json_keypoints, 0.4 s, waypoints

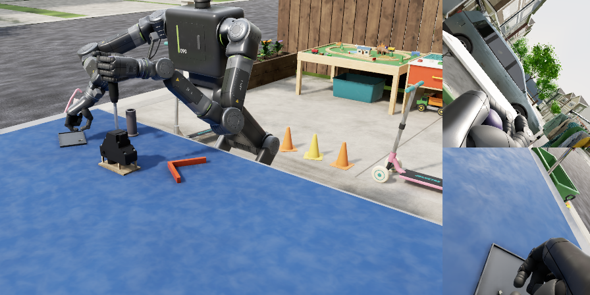R 492 -196 800, 0 1 -100, 79 -62 0, 0, tips 18 37 106, 18 57 108, 6 43 74, -10 41 66, -21 39 60. L 590 83 1127, 59 -80 11, -79 -59 -13, 0, tips 35 -63 103, 20 -36 69, 6 -35 69, -9 -31 64, -22 -33 58. Base. Camera 1397 1328 1423, -69 -62 -38, -66 75 0
{"right": {"points": [491.2, -197.1, 920.1, 483.7, -190.0, 800.1, 499.4, -202.3, 800.1], "thumb": [17.6, 36.5, 106.3], "index": [18.3, 57.5, 108.3], "middle": [6.4, 43.2, 73.9], "ring": [-9.5, 40.6, 66.4], "little": [-21.2, 39.1, 59.6]}, "left": {"points": [520.2, 179.5, 1114.6, 582.5, 77.1, 1126.0, 598.3, 88.9, 1128.6], "thumb": [35.5, -63.3, 103.0], "index": [19.7, -36.4, 69.2], "middle": [6.0, -34.7, 69.0], "ring": [-8.9, -31.2, 64.5], "little": [-22.3, -32.6, 58.4]}, "base": [0.0, 0.0, 0.000]}

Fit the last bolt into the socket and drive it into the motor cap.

{"right": {"points": [490.8, -196.4, 918.8, 485.6, -187.7, 798.8, 496.5, -204.5, 798.8], "thumb": [17.0, 36.9, 106.7], "index": [18.1, 57.3, 108.2], "middle": [6.3, 43.0, 73.7], "little": [-21.0, 39.0, 59.6]}, "left": {"points": [519.9, 179.6, 1116.0, 582.2, 77.2, 1126.9, 598.1, 89.0, 1129.4], "thumb": [34.8, -65.6, 102.3], "index": [20.9, -46.3, 56.0], "middle": [6.0, -44.7, 61.0], "ring": [-10.1, -41.1, 54.5], "little": [-22.3, -41.7, 48.0]}, "base": [0.0, 0.1, 0.000]}
